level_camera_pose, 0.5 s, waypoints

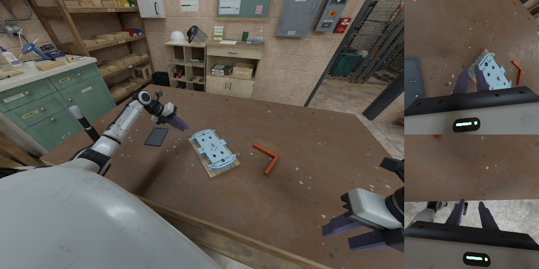R 344 414 71, 0 100 0, 88 0 -47, 44. L -98 477 567, 60 78 20, 80 -58 -14, 20. Base. Head 33 43. Camera 557, 0 68 73, 100 0 0
R586604268500600500588500453044 L475619392560578520580442486020 B500500500 E500500

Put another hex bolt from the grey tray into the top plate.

L465620391545588514570474434021
